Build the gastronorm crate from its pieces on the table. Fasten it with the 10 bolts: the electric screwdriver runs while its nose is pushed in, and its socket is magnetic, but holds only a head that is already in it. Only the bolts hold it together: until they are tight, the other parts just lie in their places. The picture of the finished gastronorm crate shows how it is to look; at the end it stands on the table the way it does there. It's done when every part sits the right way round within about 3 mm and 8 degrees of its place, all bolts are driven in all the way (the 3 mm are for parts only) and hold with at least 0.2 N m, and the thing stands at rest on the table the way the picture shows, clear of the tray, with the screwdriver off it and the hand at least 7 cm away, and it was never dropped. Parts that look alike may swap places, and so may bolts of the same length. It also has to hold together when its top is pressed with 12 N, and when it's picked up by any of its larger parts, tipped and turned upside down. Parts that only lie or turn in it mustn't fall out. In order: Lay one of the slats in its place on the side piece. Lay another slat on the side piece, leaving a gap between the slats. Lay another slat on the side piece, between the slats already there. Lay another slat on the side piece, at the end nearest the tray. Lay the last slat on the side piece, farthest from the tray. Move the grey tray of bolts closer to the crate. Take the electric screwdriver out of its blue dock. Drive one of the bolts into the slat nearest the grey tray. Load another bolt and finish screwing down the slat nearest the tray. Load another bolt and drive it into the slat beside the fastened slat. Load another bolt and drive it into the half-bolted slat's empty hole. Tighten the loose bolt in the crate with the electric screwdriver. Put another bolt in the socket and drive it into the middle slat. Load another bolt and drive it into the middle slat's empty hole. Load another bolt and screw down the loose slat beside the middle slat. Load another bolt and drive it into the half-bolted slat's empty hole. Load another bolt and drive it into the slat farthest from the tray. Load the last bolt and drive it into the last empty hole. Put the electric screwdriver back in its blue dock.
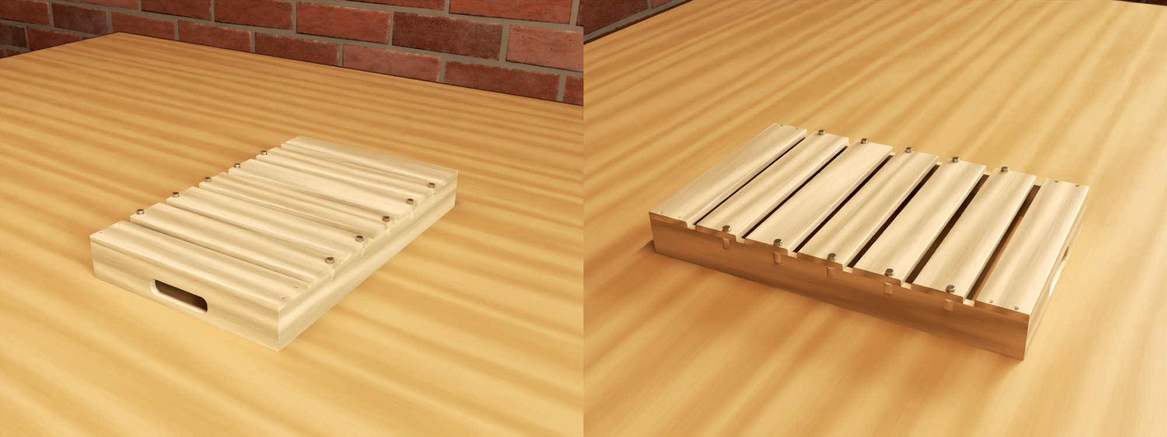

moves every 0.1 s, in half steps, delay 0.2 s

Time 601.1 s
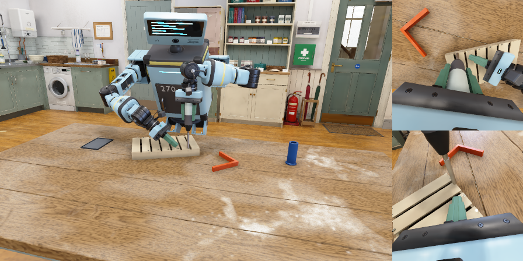C518 R479614533577561483478500402000e384569598 L492582530499600501403499522036e562537563

hold
hold
hold
hold
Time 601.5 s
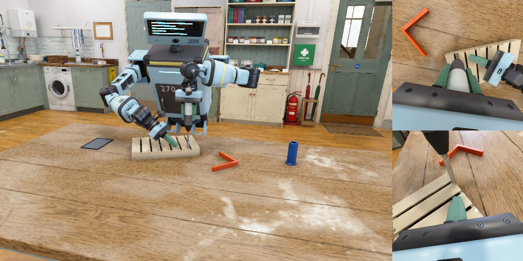C518 R479614533577561483478500402000e384569598 L492581530499600501403499523036e562537562

hold
L503504499
L501500498
L501498498
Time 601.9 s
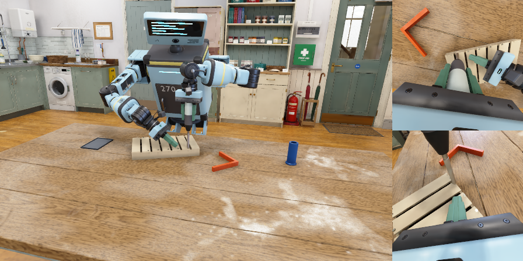C518 R479614533577561483478500402000e384569598 L492581530499600501403499523036e562537562

L500498500
hold
hold
hold
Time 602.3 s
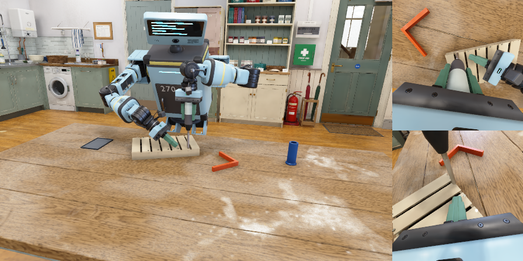C518 R479614533577561483478500402000e384569598 L492581530499600501403499523036e561537562

hold
hold
hold
hold
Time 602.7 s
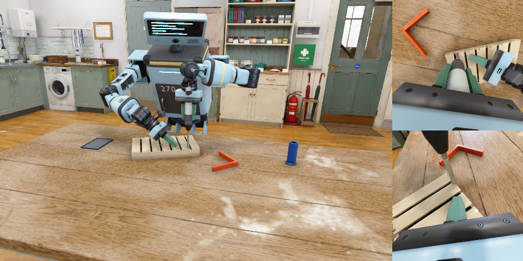C518 R479614533577561483478500402000e384569598 L492581530499600501403499523036e561537562

hold
L503500499e500492500
hold
L503502499
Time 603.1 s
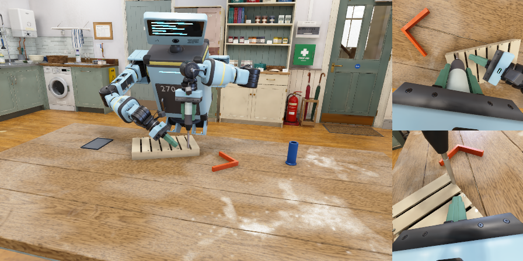C518 R479614533577561483478500402000e384569598 L492581530499600501403499523036e561537562

L501506498
L501508498
L500510500
hold
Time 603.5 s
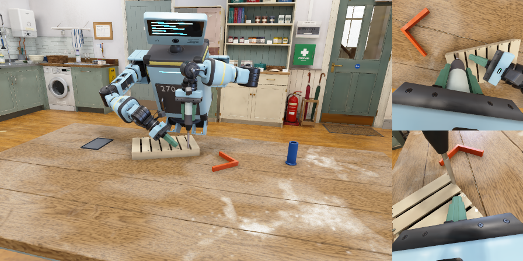C518 R479614533577561483478500402000e384569598 L492581530499600501403499523036e562536563

L499508502
L498508499
L500508496
L503506495
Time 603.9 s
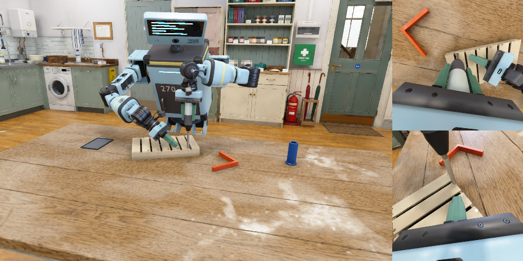C518 R479614533577561483478500402000e384569598 L492582530499600501403499522036e562536562

L504506497
L505506498
L504506500
L504506502
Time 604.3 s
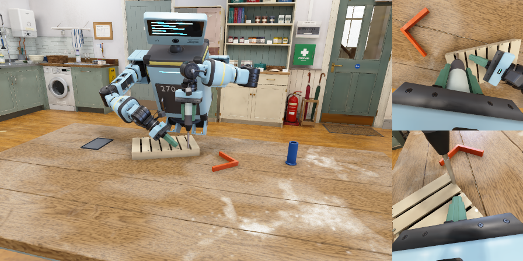C518 R479614533577561483478500402000e384569598 L492582530499600501403499523036e561536562

L501506503
L499506502
L498506499
L499506497
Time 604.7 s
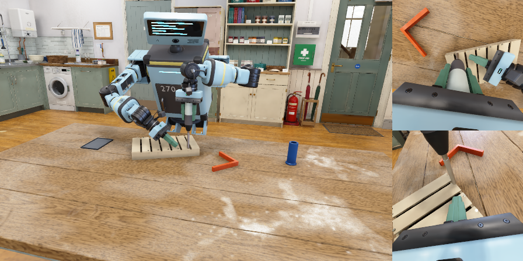C518 R479614533577561483478500402000e384569598 L492582530499600500403499522036e562536563

L500506496
L502506496
L505506498
hold
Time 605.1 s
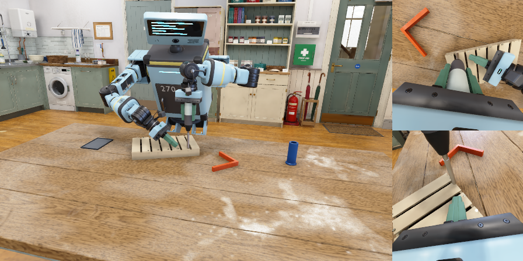C518 R479614533577561483478500402000e384569598 L492582530499600501403499523036e561536562

L504506502
hold
L501506503
L500506500
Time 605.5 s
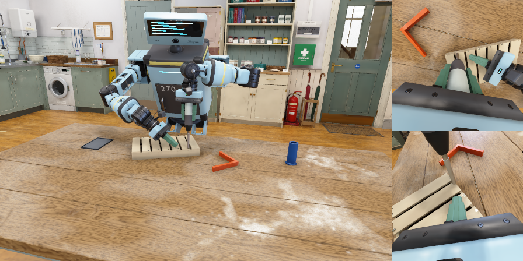C518 R479614533577561483478500402000e384569598 L492582530499600501403498523036e562536563

hold
L501506498
hold
hold
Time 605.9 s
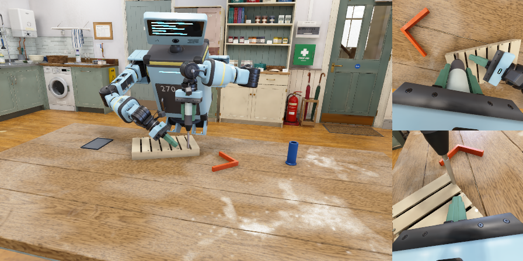C518 R479614533577561483478500402000e384569598 L492582530499600501403499523036e562536563

hold
hold
hold
hold
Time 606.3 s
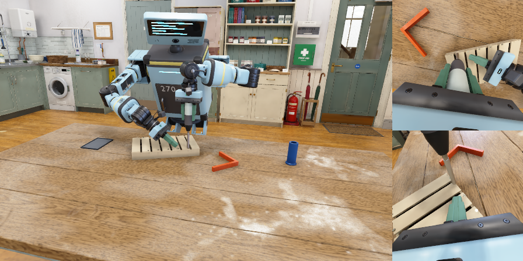C518 R479614533577561483478500402000e384569598 L492582530499600501403499523036e562536563

hold
hold
L501508498
hold
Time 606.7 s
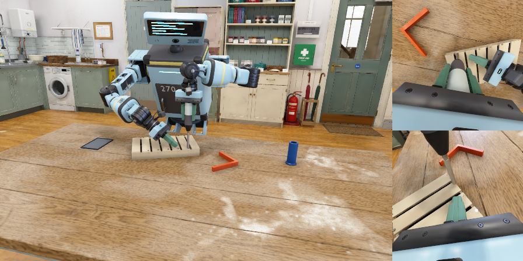C518 R479614533577561483478500402000e384569598 L492582530499600501403499523036e562536563

L503510499
hold
hold
hold
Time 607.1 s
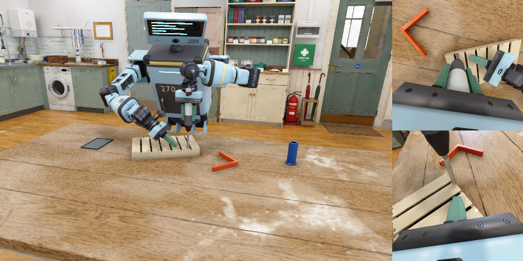C518 R479614533577561483478500402000e384569598 L492582530499600501403499523036e562536563

hold
hold
L501510498
hold
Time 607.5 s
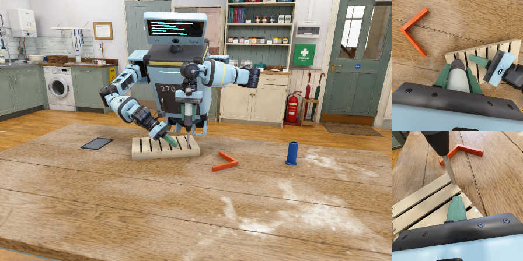C518 R479614533577561483478500402000e384569598 L492582530499600501403499523036e562537563

hold
hold
L503508499
hold
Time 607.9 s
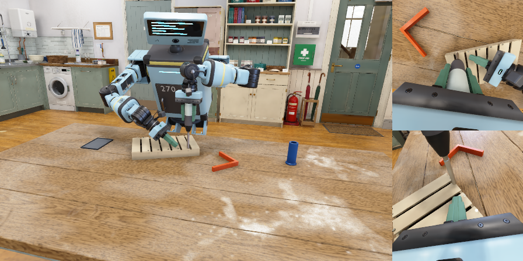C518 R479614533577561483478500402000e384569598 L492582530499600501403499523036e562537562

hold
hold
hold
hold
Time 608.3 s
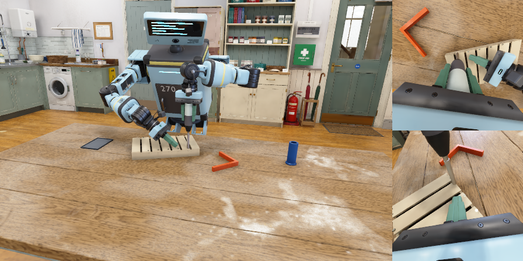C518 R479614533577561483478500402000e384569598 L492582530499600501403499523036e562537563

L501510498
hold
hold
hold
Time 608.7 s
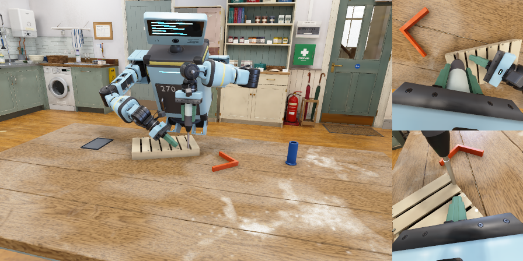C518 R479614533577561483478500402000e384569598 L492582530499600501403499523036e562537563

hold
hold
hold
hold
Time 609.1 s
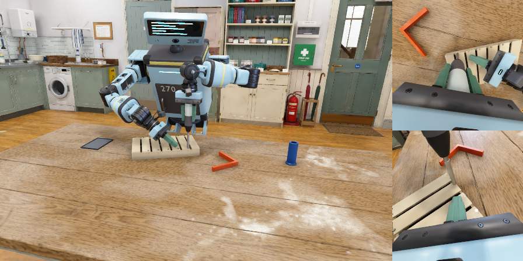C518 R479614533577561483478500402000e384569598 L492583530499600501403499523036e562537562

hold
hold
hold
hold
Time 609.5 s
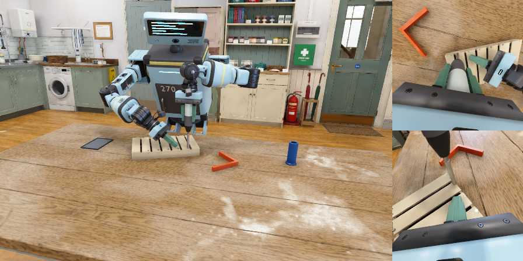C518 R479614533577561483478500402000e384569598 L492583530499600501403499523036e562537562

hold
hold
hold
hold
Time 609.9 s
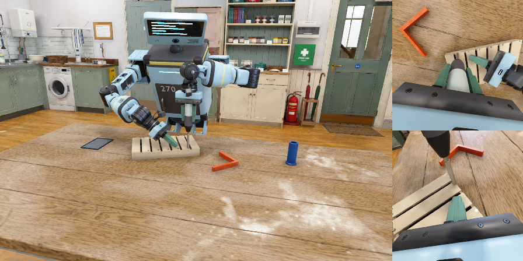C518 R479614533577561483478500402000e384569598 L492583530499600501403499522036e562537562

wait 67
L503506499
L503500499
L503494499
L501492498
L501486498
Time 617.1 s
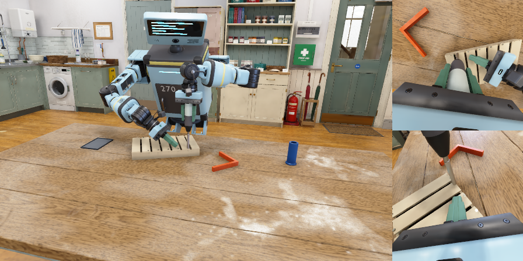C518 R479614533577561483478500402000e384569598 L492582530499600501403499523036e562537563

L501480498
L500480500
L500484500
R499498502 L498482504
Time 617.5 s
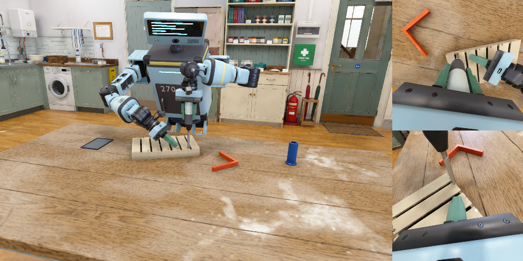C518 R479614533577561483478500402000e384569598 L492580530500600501403499523036e561536562

R497480505e488480496 L495474513
R495468522500496500500 L487474534
R488472554500484500500 L478484561e502488501
R484484584501474503500 L472496582
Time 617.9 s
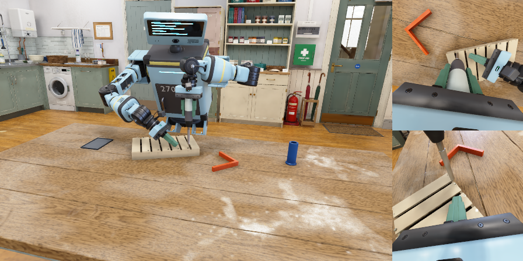C518 R479613534577562483478500402000e383567598 L492576531500600501403500523036e561534562

R480492597502470501500e452498523 L469500592
R479498599500470500500 L467500596
R479500590500472500500 L468500598
R484498575501476498500 L471498593
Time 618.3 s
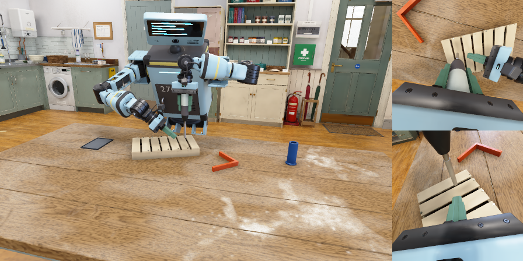C518 R475608549578562495494500400000e373565601 L486574547500600500403500523036e561532562

R489498553501482498500 L474498583
R493500532501490498500 L479498568e474490494
R497500514 L485498548
R500500504 L490498529
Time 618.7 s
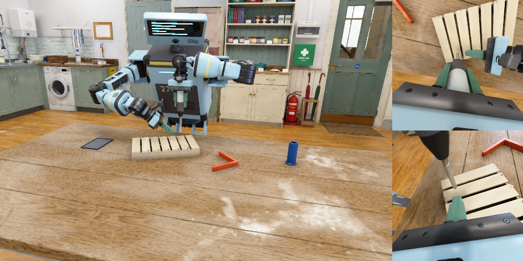C518 R472608565578562508511500401000e367567606 L480574567500600501403500523036e556532561

L494498512
hold
hold
hold
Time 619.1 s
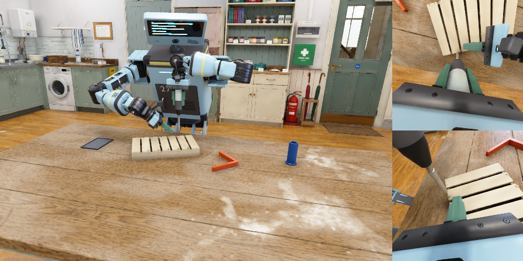C518 R471608567578561510512500401000e366567607 L478574574500600501403500523036e552531560

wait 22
L500500500
R500508500 L500510500
R500516500 L500520500
R500518500 L500522500
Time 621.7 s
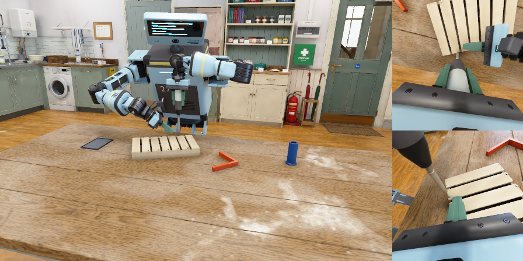C518 R471608567578561510512500401000e366567607 L478575574500600501403500523036e552531560

R500516500 L500518500
R500514500 L500512500
R500514500 L500508500
R500516500 L500506500
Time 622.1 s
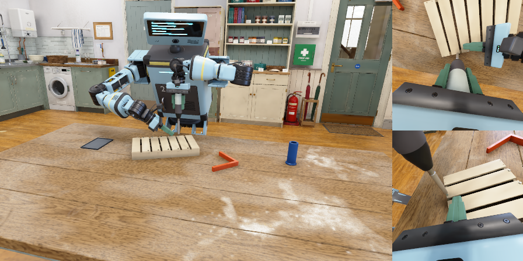C518 R471612567579561510512500401000e366569607 L478580574500600501403500523036e553534560

R500516500 L500506500
L499506502
R499506502501498503500 L500506500
L500508500
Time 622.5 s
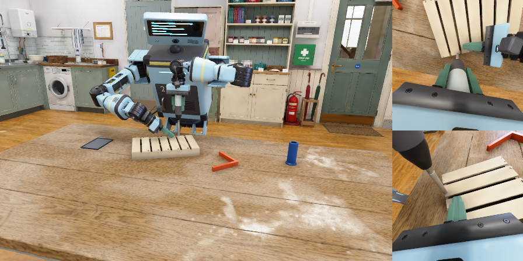C518 R471614567579561510512500401000e367571608 L478581574500600501403500523036e553535560

L500508500
L500508500
hold
hold
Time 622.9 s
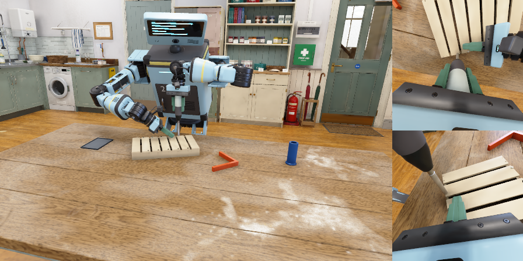C518 R472614567578561511513501401000e367571608 L478582574500600501403500522036e553536560

hold
hold
hold
hold
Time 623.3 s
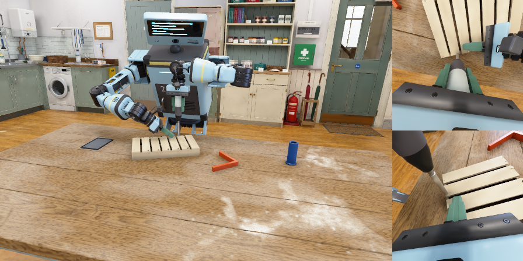C518 R472614567578561511513501401000e367571608 L478582574500600501403500522036e553536560

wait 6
L500506500
L500508500
L500508500
hold
hold
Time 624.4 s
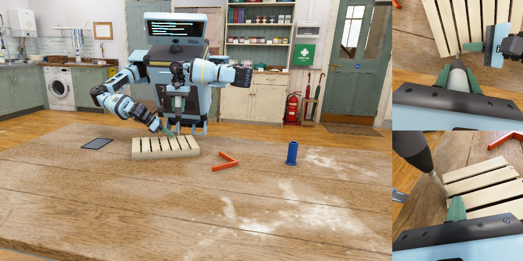C518 R472614567578561511513501401000e367571608 L478583574500600501402500522036e553536560

hold
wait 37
L501504498
L501500498
L501494498
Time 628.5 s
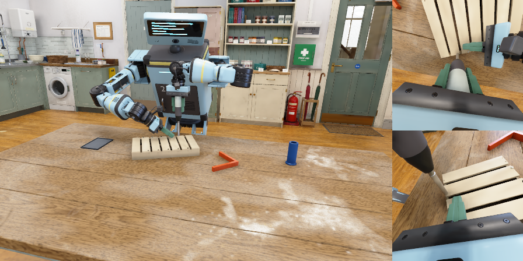C518 R472614567578561511513501401000e367571608 L477583574500600501403500522036e553536560

L500490500
L500486500
L500482500
L500482500
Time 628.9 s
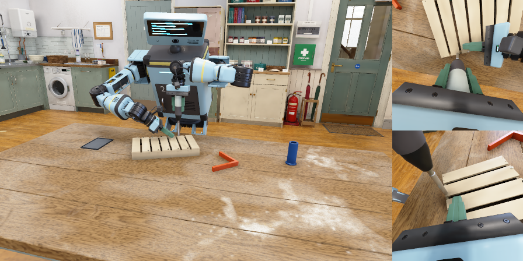C518 R472614567578561511513501401000e367571608 L478582574500600501403500523036e553536560

L500484500
R497502501 L502482496
R495486502e492484498 L512474495
R486470502496498503540 L526470489
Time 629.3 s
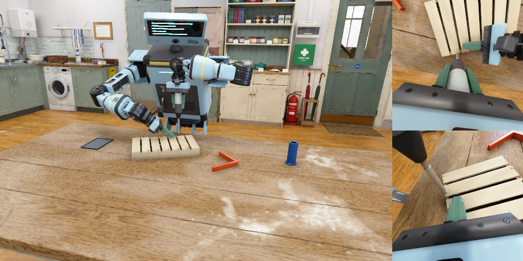C518 R471614567578561511513501401000e367571608 L478578574500600501403500523036e552534560

R459466506486490511540 L555476476
R429472511475480519540 L580484466e584496529
R410480515470474523540 L591488461
R402486517471472526529e448448527 L595488459
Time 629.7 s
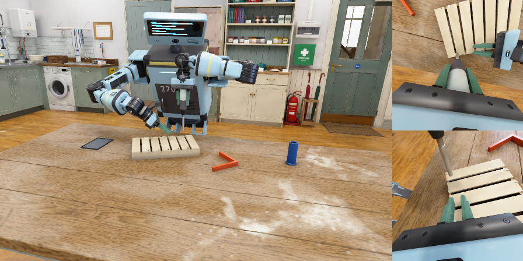C518 R465609568574566510518494402023e364566608 L486573570500600501403500523036e559532562

R396486515470468528500 L596488457
R396486515472466528500 L596486457
R393488515475466528500 L596486457
R393488515477464528500 L599486456
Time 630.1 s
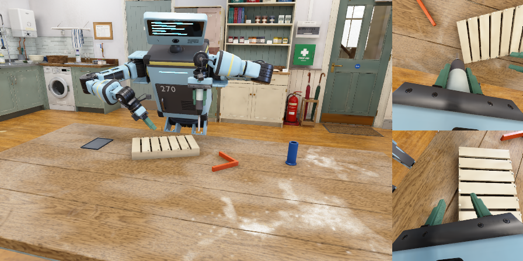C518 R443605571558581508542478412060e352555614 L507571561499600501403499523036e579532571

R393486515479462528500e465460538 L599488456e557498556
R393486515481462529500 L599486456
R395486516483462529500 L596486457
R394486518485460530500 L595488459
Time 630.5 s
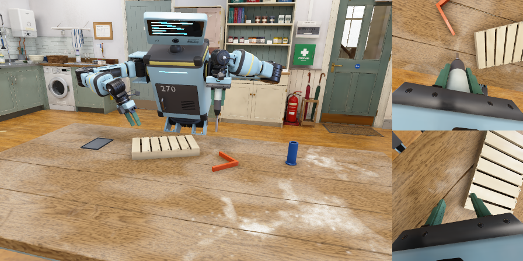C518 R420602574538592505568476431060e343547623 L528568551499600501403499523036e594533583

R393482517487460529500 L595486459
R395484516490462529500e477472542 L595486459
R406486513493464528500 L596486457e516496526
R423488510495468522500e486486531 L596486457
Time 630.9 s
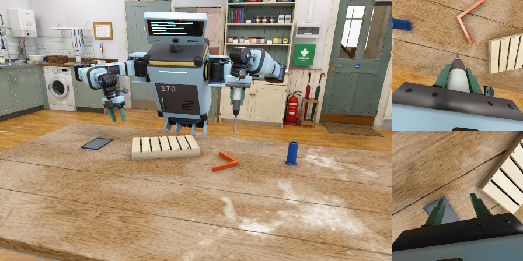C518 R397599578517599502589486456060e337541633 L549566542499600501403499523036e601534593

R444490505496478516500 L597484455
R461498507500486513500 L598488458e504496506
R479494501 L598482458
R495500502 L596486457
